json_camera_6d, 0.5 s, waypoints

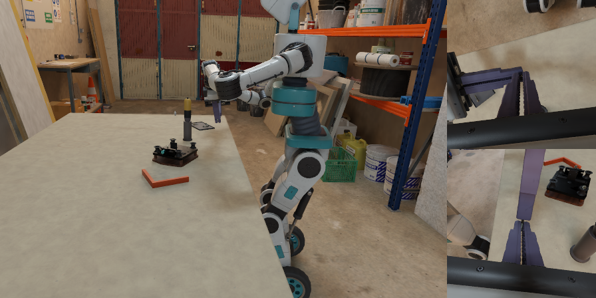R -28 -143 1608, 3 78 -63, -99 9 6, 4. L -31 -160 1579, 11 70 70, 2 70 -71, 7. Base. Camera 491, 4 -95 -32
{"right": {"position": [-0.028, -0.143, 1.608], "rotation": [-0.101, -0.625, -0.774, -0.994, 0.088, 0.059], "gripper": 0.004}, "left": {"position": [-0.031, -0.160, 1.579], "rotation": [0.994, -0.090, -0.058, 0.022, 0.704, -0.710], "gripper": 0.007}, "base": [0.000, 0.000, 0.000]}

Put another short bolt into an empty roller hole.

{"right": {"position": [-0.028, -0.142, 1.608], "rotation": [-0.097, -0.631, -0.770, -0.995, 0.084, 0.057], "gripper": 0.019}, "left": {"position": [-0.031, -0.160, 1.579], "rotation": [0.994, -0.090, -0.058, 0.023, 0.705, -0.709], "gripper": 0.000}, "base": [0.000, 0.000, 0.000]}
